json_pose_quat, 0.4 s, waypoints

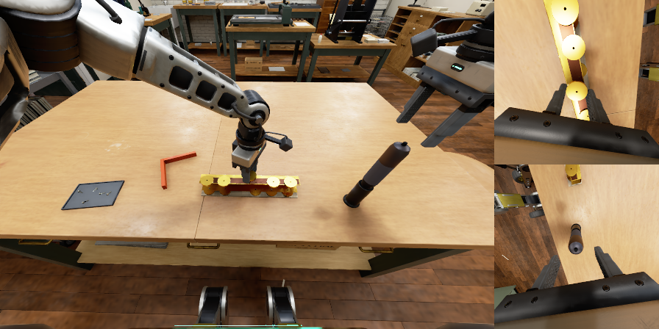R 385 -332 279, 0 0 -100, 100 0 0, 66. L 428 -9 86, 0 0 -100, -89 45 0, 38. Base. Head 0 48. Camera 119 0 470, 67 0 -74, 0 -100 0
{"right": {"position": [0.385, -0.332, 0.279], "rotation": [0.002, 0.708, 0.706, 0.001], "gripper": 0.066}, "left": {"position": [0.428, -0.009, 0.086], "rotation": [0.002, -0.526, 0.851, 0.000], "gripper": 0.038}, "base": [0.000, 0.000, 0.000], "head": [-0.002, 0.838]}

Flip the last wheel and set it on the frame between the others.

{"right": {"position": [0.385, -0.331, 0.280]}, "left": {"position": [0.425, -0.013, 0.086], "rotation": [0.001, -0.526, 0.850, -0.001], "gripper": 0.001}, "head": [0.000, 0.838]}
